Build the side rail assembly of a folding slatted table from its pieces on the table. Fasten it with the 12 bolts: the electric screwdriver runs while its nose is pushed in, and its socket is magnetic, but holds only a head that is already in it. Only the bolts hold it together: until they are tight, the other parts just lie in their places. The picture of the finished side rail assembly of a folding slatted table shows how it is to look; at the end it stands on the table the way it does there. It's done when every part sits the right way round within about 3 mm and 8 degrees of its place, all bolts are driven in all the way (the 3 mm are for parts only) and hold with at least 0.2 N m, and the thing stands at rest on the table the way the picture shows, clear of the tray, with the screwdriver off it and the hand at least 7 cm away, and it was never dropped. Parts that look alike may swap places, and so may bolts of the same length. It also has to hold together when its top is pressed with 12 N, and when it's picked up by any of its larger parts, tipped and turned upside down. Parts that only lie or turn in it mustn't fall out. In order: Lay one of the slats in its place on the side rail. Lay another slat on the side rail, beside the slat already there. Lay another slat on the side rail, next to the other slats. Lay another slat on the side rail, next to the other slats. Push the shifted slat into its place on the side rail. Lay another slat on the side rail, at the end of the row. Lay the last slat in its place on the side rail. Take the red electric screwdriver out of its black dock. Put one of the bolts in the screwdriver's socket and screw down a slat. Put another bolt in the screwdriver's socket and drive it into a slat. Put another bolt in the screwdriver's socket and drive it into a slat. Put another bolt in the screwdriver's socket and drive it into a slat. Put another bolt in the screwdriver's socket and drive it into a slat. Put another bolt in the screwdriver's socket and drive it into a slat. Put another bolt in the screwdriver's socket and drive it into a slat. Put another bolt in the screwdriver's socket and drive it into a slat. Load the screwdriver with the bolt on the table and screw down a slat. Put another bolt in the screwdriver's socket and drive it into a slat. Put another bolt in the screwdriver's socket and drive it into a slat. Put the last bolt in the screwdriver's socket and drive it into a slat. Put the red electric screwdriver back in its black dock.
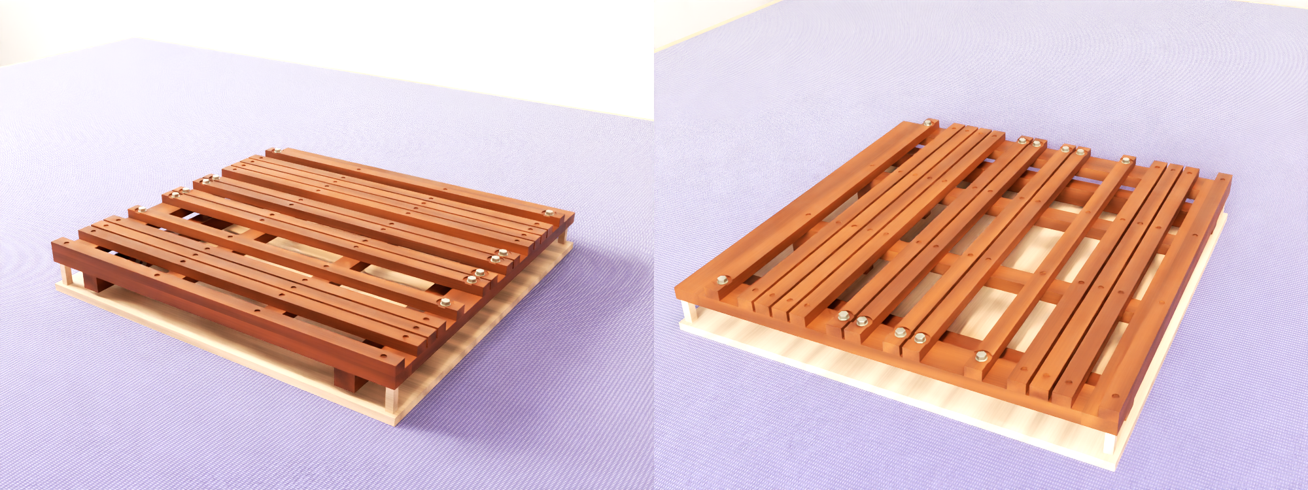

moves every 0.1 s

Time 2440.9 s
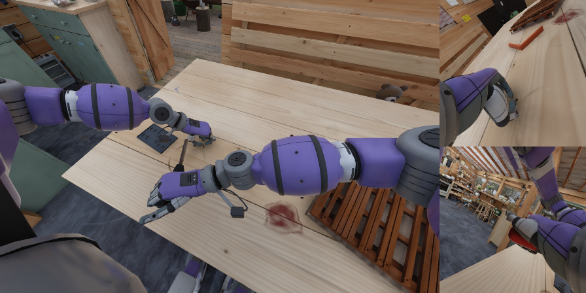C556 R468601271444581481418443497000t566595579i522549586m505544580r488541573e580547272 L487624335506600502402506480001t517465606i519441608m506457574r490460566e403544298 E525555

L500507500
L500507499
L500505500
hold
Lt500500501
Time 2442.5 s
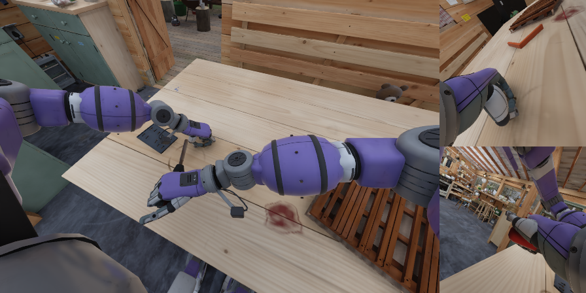C556 R468601271444581481418443497000t566595579i522549586m505544580r488541573e580547272 L487626335506600502402506480000t518461604i519445606m506457571r490460563e404545299 E525555

L499502499m500500497r500500497
Li500502500m500500497
Lt500498500i501503500m500500497r500499497
Lm500500497r500499497
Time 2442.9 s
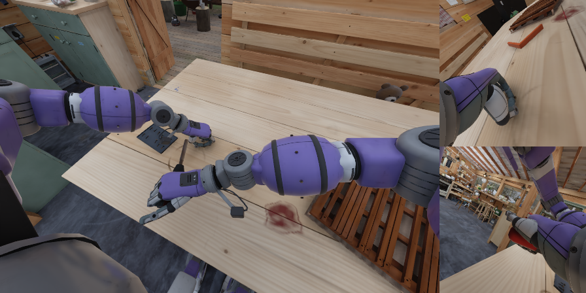C556 R468601271444581481418443497000t566595579i522549586m505544580r488541573e580547272 L487626335506600502402506480000t518460604i519446606m506457568r490460560e404545298 E525555

Lt500497499i501504499m500500497
Lm500500497r500499498
Lt500496499r500499498
Lm500499498
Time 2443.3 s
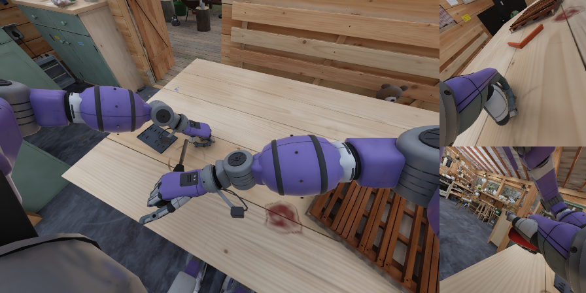C556 R468601271444581481418443497000t566595579i522549586m505544580r488541573e580547272 L487626335506600502402507480000t518460604i520446606m506456564r490458557e404545298 E525555

Lr500499499
Li500504498m500499499
hold
Lt500497499
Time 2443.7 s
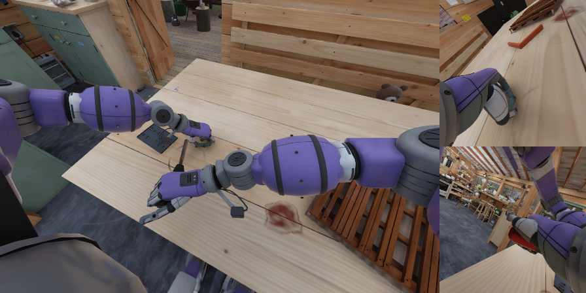C556 R468601271444581481418443497000t566595579i522549586m505544580r488541573e580547272 L487626335506600502402507480000t518459605i519446606m506455563r490457556e404545298 E525555

L499502500t500499500i500502500m500500501r500500501
L499500500m500500502r500501502
L499498500m500500503
L500496500t501498499i501503498r500501502
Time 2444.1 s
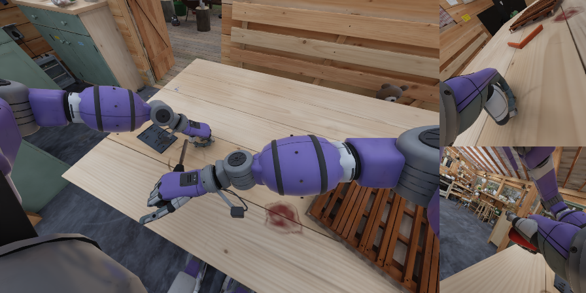C556 R468601271444581481418443497000t566595579i522549586m505544580r488541573e580547272 L487625335506600501402506480000t518460605i519446607m506455565r490458558e403545298 E525555

L500494500t501497499i501504498m500500501r500500501
L500492500t501496498i501505497m500500499r500499500
L500493500t501495498r500499498
L500496500m500500498
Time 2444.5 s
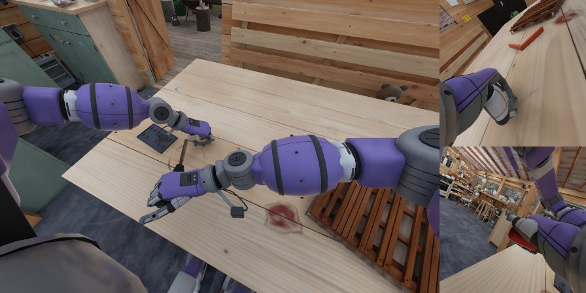C556 R468601271444581481418443497000t566595579i522549586m505544580r488541573e580547272 L487623335506600502402506480000t518460605i519447607m507455565r490457558e403544298 E525555

hold
Lr500500499
Lm500500499
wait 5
L500496500
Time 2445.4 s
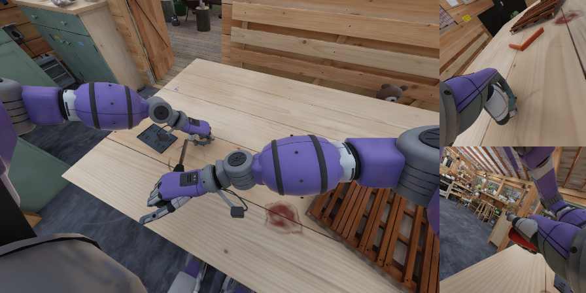C556 R468601271444581481418443497000t566595579i522549586m505544580r488541573e580547272 L487622335506600502402506480000t518460605i519447607m507455563r490457556e403544298 E525555

L501490500
L501483500
L500475499
L499470499499502503500
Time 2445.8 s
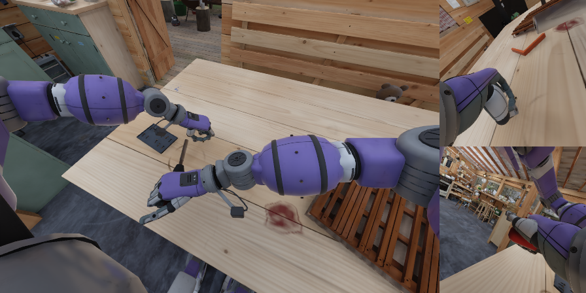C556 R468601271444581481418443497000t566595579i522549586m505544580r488541573e580547272 L487614335506600502402506480000t518460605i519447607m507455563r490457556e401541297 E525555

L499467500498505505500
L498467500498508508500e503488505
L497467501498510509500
L496469501497510510500
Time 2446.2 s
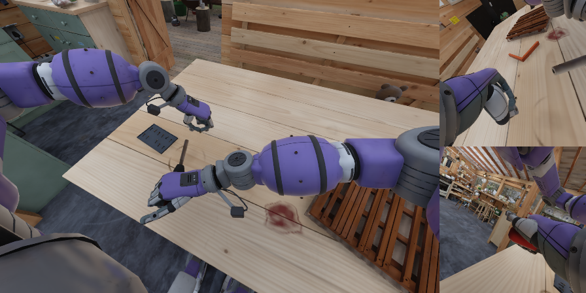C556 R468601271444581481418443497000t566595579i522549586m505544580r488541573e580548272 L486602335496600500401496490000t518460605i519447607m507455563r490457556e402537298 E525555

L496470500496510510500
L497470501496510510500
L496471501495510509500
L497475501496508508500
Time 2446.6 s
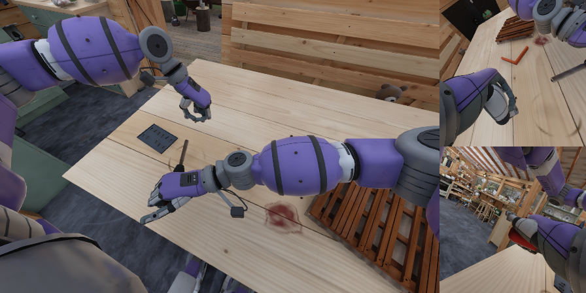C556 R468601271444581481418443497000t566595579i522549586m505544580r488541573e580548272 L483588335481598495402481506000t518460605i519447607m507455563r490457556e406534303 E525555

L498483501497505506500
L499490501499503504500
hold
hold
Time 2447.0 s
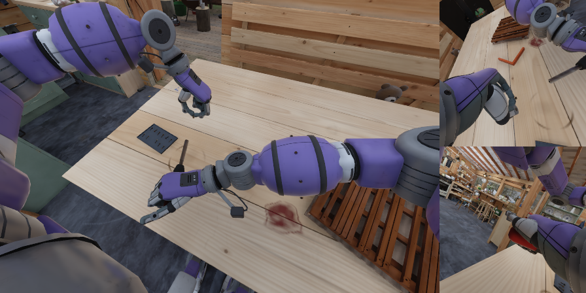C556 R468601271444581481418443497000t566595579i522549586m505544580r488541573e580548272 L483585335476597494403477510000t518460605i519447607m507455563r490457556e409533305 E525555

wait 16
Lt500495497
hold
hold
hold
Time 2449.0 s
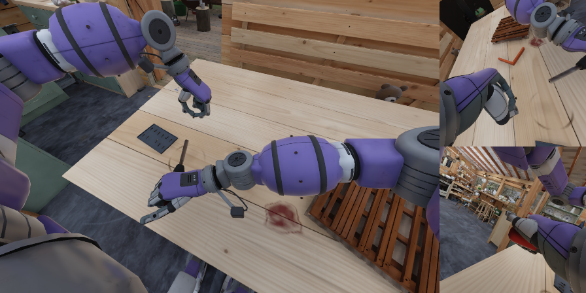C556 R468601271444581481418443497000t566595579i522549586m505544580r488541573e580548272 L483585335476597494403477510000t518460605i519447607m507455563r490457556e409533305 E525555

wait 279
Lt499496498
hold
hold
hold
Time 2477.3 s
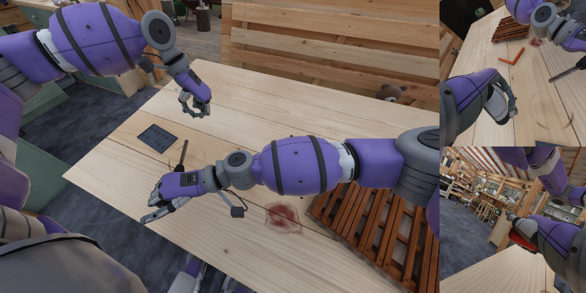C556 R468601271444581481418443497000t566595579i522549586m505544580r488541573e580548272 L483585335476597494403477510000t517460605i519447607m507455563r490457556e409533305 E525555

Li501506497
hold
hold
hold
hold
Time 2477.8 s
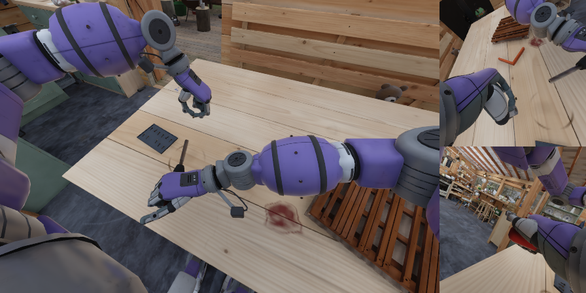C556 R468601271444581481418443497000t566595579i522549586m505544580r488541573e580548272 L483585335476597494403477510000t517460606i519447607m507455563r490457556e409533305 E525555

hold
hold
hold
Lt501495497
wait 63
Lt502495497
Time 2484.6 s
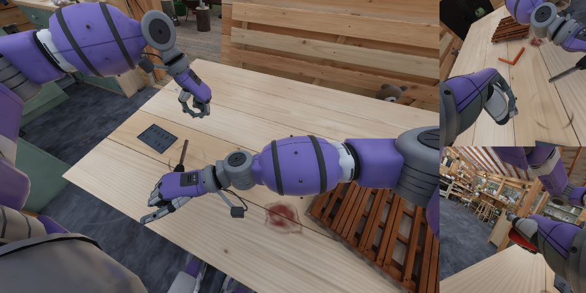C556 R468601271444581481418443497000t566595579i522549586m505544580r488541573e580548272 L483585335476597494403477510000t518460606i519447607m507455563r490457556e409533305 E525555

hold
hold
hold
Li501505497
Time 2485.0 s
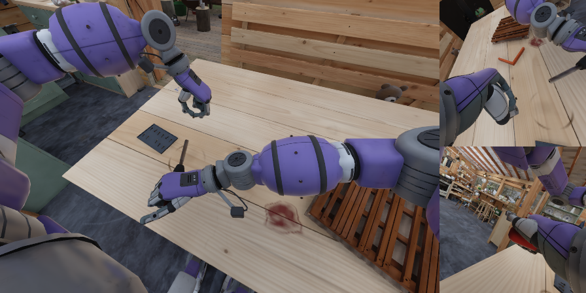C556 R468601271444581481418443497000t566595579i522549586m505544580r488541573e580548272 L483585335476597494403477510000t519460606i519447607m507455563r490457556e409533305 E525555

hold
Lt500495497
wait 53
Lt499495497
hold
hold
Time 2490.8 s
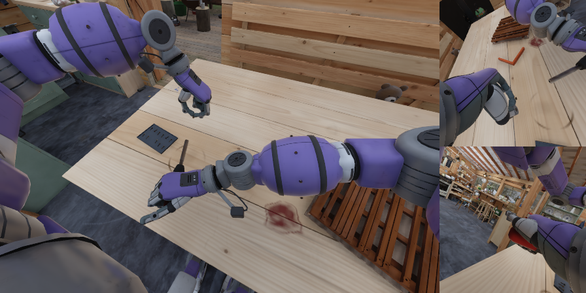C556 R468601271444581481418443497000t566595579i522549586m505544580r488541573e580548272 L483585335476597494403477510000t518460606i519447607m507455563r490457556e409533305 E525555

hold
hold
R501499504
R502498511501500501500
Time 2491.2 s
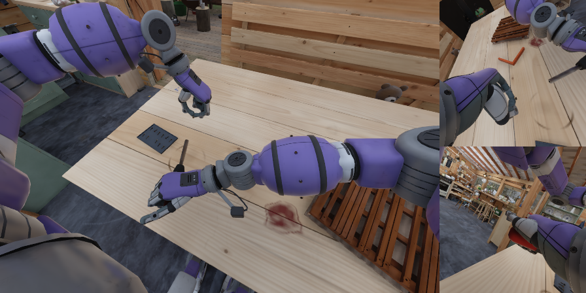C556 R468601271444581481418443497000t566595579i522549586m505544580r488541573e580548272 L483585335476597494403477510000t518460606i519447607m507455563r490457556e409533305 E525555

R502498520502499502500
R503497527502499504500 Lt500495497
R503496531502499504500
R504497529502500503500
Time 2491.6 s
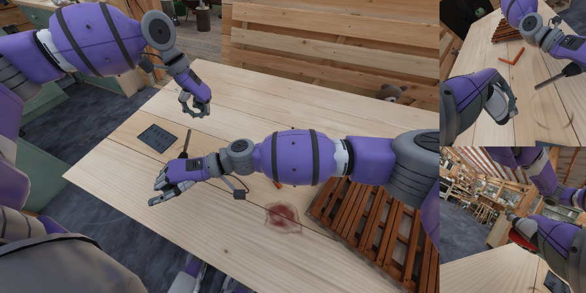C556 R469600282440578482421439494000t566595579i522549586m505544580r488541573e579549272 L483585335476597494403477510000t518460606i519447607m507455563r490457556e409533305 E525555

R503497524502500502500
R501498517
R500498510
hold
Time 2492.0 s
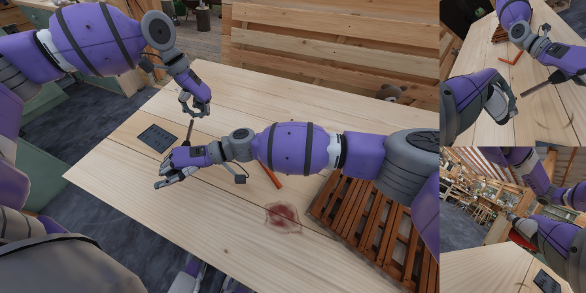C556 R469599290439577482423437494000t566595579i522549586m505544580r488541573e577550273 L483585335476597494403477510000t518460606i519447607m507455563r490457556e409533305 E525555

hold
hold
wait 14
Lt501495497
hold
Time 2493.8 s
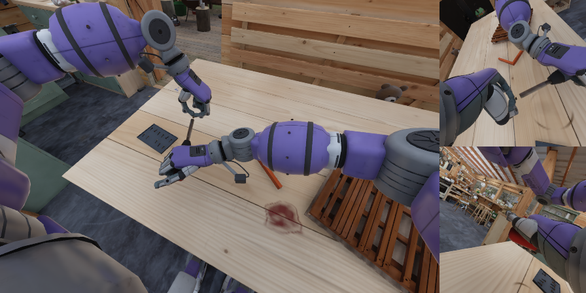C556 R469599290439577483423437494000t566595579i522549586m505544580r488541573e577550273 L483585335476597494403477510000t518460606i519447607m507455563r490457556e409533305 E525555

hold
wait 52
Li501505496
hold
hold
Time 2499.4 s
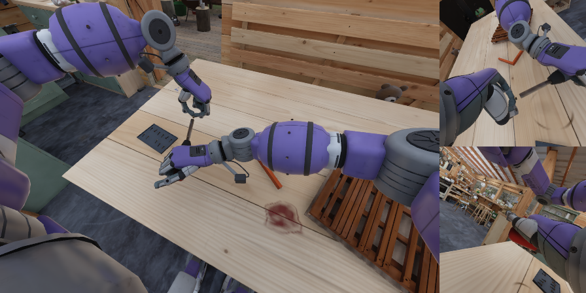C556 R469599290439577483423437494000t566595579i522549586m505544580r488541573e577550273 L483585335476597494403477510000t518460606i519447607m507455563r490457556e409533305 E525555

hold
hold
hold
hold
hold
hold
hold
hold
hold
hold
hold
hold
hold
hold
hold
hold
hold
hold
hold
Li501505497
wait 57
L500500499
L499500498
L499499497
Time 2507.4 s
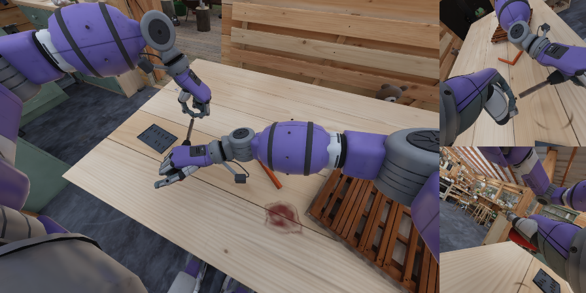C556 R469599290439577483423437494000t566595579i522549586m505544580r488541573e577550273 L482585335476597494403477510000t518460606i519447607m507455563r490457556e408533305 E525555

L500499496
L501499496
hold
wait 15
L499500500
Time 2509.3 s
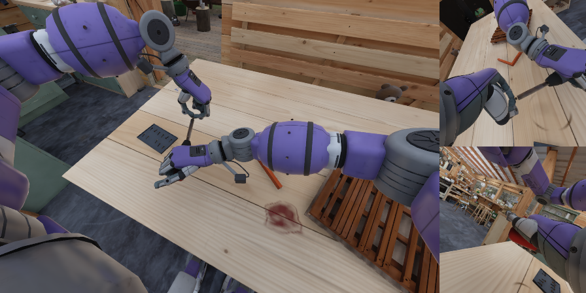C556 R469599290439577483423437494000t566595579i522549586m505544580r488541573e577550273 L483584334476597494403477510000t518460606i519447607m507455563r490457556e408533304 E525555

L499500498
L500501496
L500501497
Rr500500495
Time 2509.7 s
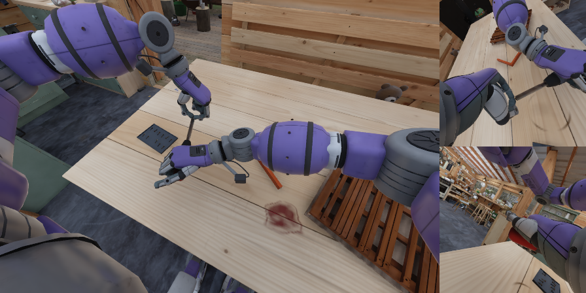C556 R469599290439577483423437494000t566595579i522549586m505544580r488541573e578550273 L482585333476597494403477510000t518460606i519447607m507455563r490457556e407533304 E525555

hold
hold
Ri500498494
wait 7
Lt500495498
hold
Lt500496498i501504497
Lt500498499i500502499
Lt500501500i500499500
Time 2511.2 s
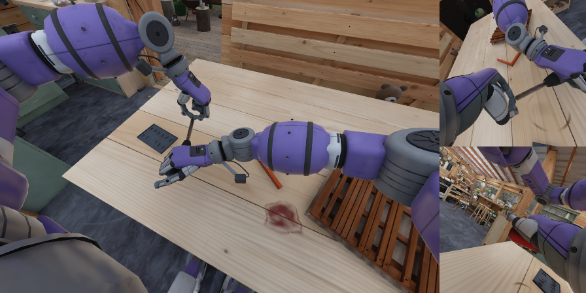C556 R469599290439577483423437494000t566595579i522549586m505543580r488541573e577550273 L482585333476597494403477510000t518460606i519447607m507455563r490457556e407533304 E525555

hold
Lt500503500i500498500
Lt500503500i500497500m500500501
Li500496500m500501505r500502505
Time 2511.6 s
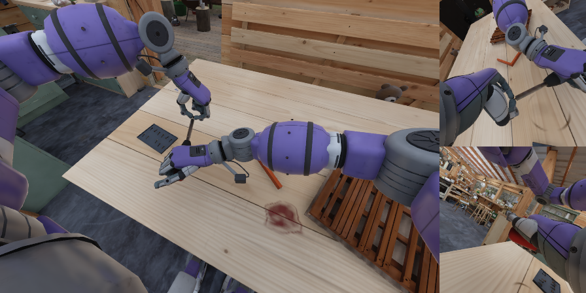C556 R469599290439577483423437494000t566595579i522549586m505543580r488541573e577550273 L482585333476597494403477510000t518463606i519444607m507456563r490457556e407533304 E525555

Li499497500m500502507r500503506
Lt499502501m500501507r500502507
Lt499504501i499496501m500500506r500500505
Lm500499504r500500504
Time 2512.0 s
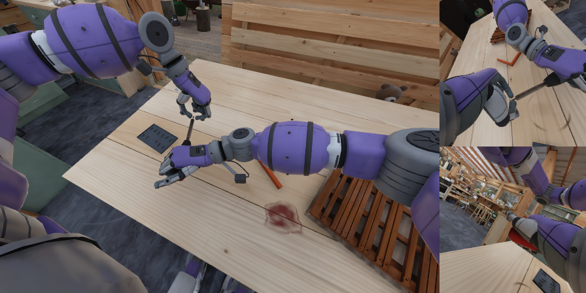C556 R469599290439577483423437494000t566595579i522549586m505543580r488541573e577550273 L482585333476597494403477510002t517465607i518440608m507457572r490460564e407533304 E525555

Li500498500m500500502
Lt500501500m500500502
hold
hold
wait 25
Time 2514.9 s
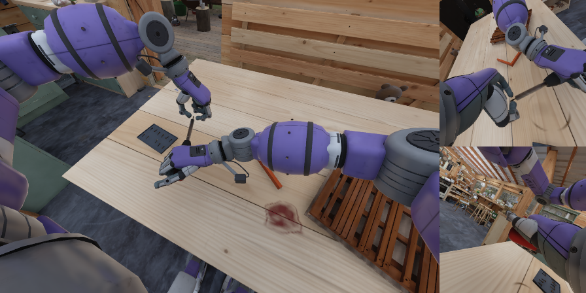C556 R469599290439577483423437494000t566595579i522549586m505543580r488541573e577550273 L482585333476597494403477510004t517467607i518439608m507457574r490460566e407533304 E525555

hold
hold
hold
hold
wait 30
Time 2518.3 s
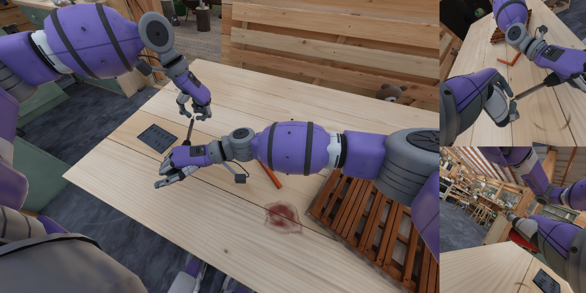C556 R469599290439577483423437494000t566595579i522549586m505543580r488541573e577550273 L482585333476597494403477510004t517467607i518439608m507457574r490460566e407533304 E525555

hold
hold
hold
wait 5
R500500495 L501499505
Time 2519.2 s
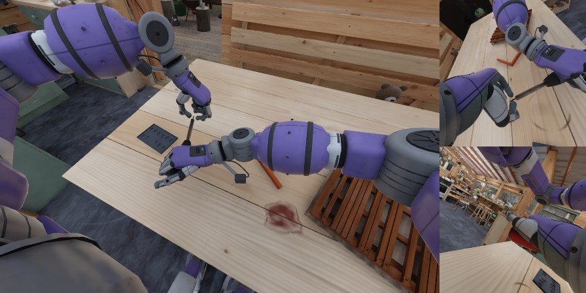C556 R469599290439577483423437494000t566595579i522549586m505543580r488541573e577550273 L482585333476597494403477510004t517467607i518439608m507457574r490460566e407533304 E525555

R501501488500500500500 L503498512e507496506
R508500485500503501500 L510499515502495498500
R518497486499507502500 L516501515504488496500
R531491495499512503500 L522504509505481494500
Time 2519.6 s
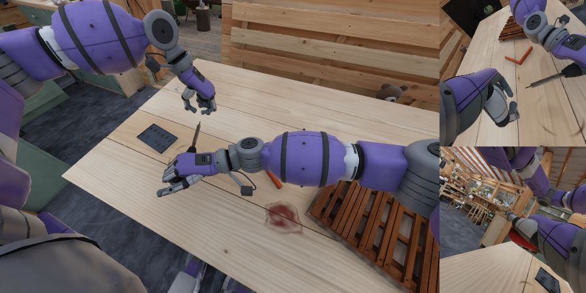C556 R474598284436576486424435500000t567595579i522549586m505543580r488541573e584551269 L487584339480598495402480498004t517467607i518439608m507457574r490460566e410532306 E525555

R543487505498517505500 L528506504507475492500
R548484512497520507500 L529507501507473490500
R549484513496520508500 L529507500506473489500
R549484512495519509500 L524507499504477491500
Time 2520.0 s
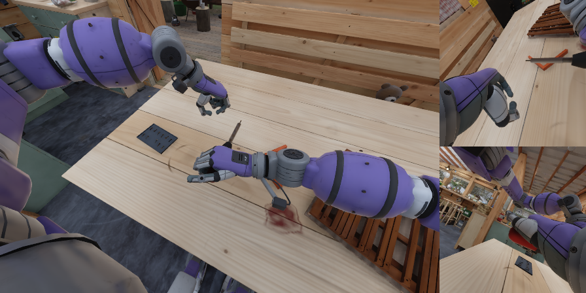C556 R494592290427568502434429524000t567595579i522549586m505543580r488541573e603554251 L499587340495600499408494460004t517467607i518439608m507457574r490460566e410534306 E525555

R550484513495519510500 L518506498502482493500
R550485513495518511500 L510503498501490496500
R549486513494517512500 L504501499501497498500
R549486513494517513500
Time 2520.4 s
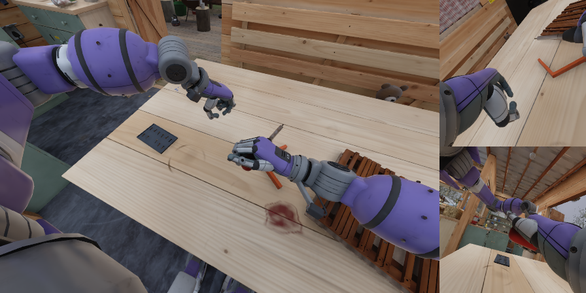C556 R515585296419556517456422546000t567595579i522549586m505543580r488541573e613559230 L504589340500600500414500449004t517467607i518439608m507457574r490460566e411536306 E525555

R550486513493516514500
R548486513493515514500
R549485513493515515500
R550485513493513516500
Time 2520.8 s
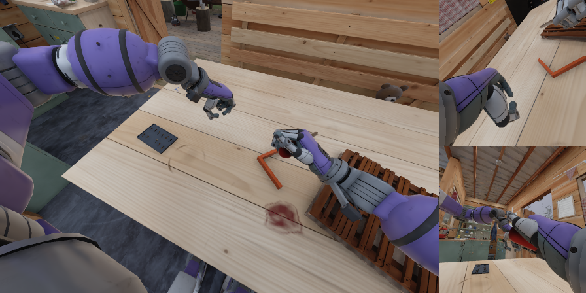C556 R536578302414540530485422561000t567595579i522548586m505543580r488541573e616560215 L504589340500600500414500449004t517467607i518439608m507457574r490460566e411536306 E525555

R551485513492512516500
R552485514492512517500
R551485513492511518500
R550485513492509518500
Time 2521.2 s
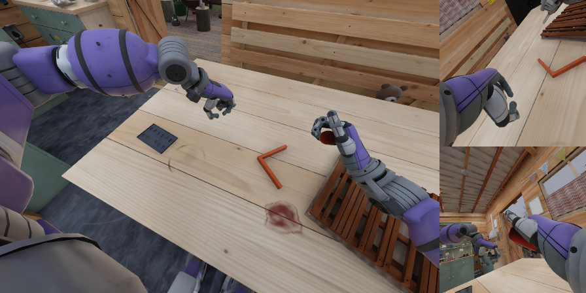C556 R558571308411522541515430570000t567595579i522548586m505543580r488541573e618558207 L504589340500600500414500449004t517467607i518439608m507457574r490460566e411536306 E525555

R549485514492508518500r500500495
R550484515491508520500
R547485514491506520500
R546485514491505520500i500498494
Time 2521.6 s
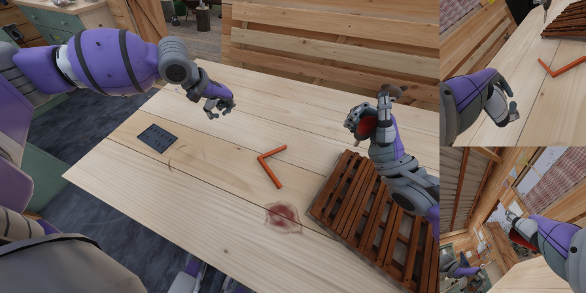C556 R578564314412502548540448575000t567595579i522548586m505543580r488541573e619556205 L503589340500600500414500449004t517467607i518439608m507457574r490460566e411536306 E525555

R548485515491504520500
R548484516492503521500e503490507
R549484516492502521500
R548485515492501521500
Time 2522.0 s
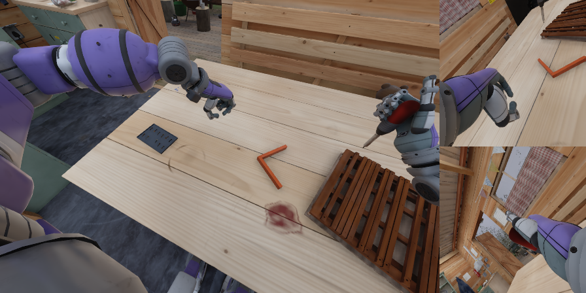C556 R599557321416481552555472579000t567595579i522548586m505543580r488541573e620553208 L504589340500600500414500449004t517467607i518439608m507457574r490460566e411536306 E525555

R548486514492499521500
R542496512493499519500
R533507511495499515500
R520518507497499509500
